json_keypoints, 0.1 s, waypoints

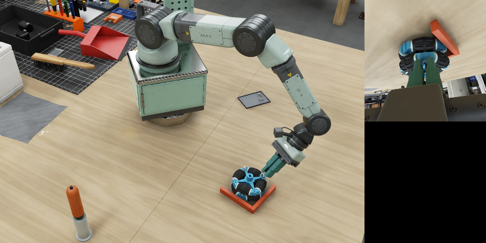R 465 218 71, 8 -64 -76, 99 13 -1, 8. Camera 1254 -290 1082, -72 20 -66, 27 96 0
{"arm": {"points": [455.5, 295.4, 162.6, 450.7, 216.3, 71.4, 478.7, 220.0, 71.0]}}

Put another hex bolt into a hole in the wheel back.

{"arm": {"points": [456.1, 295.4, 159.8, 452.2, 216.5, 68.5, 477.4, 220.0, 68.0]}}
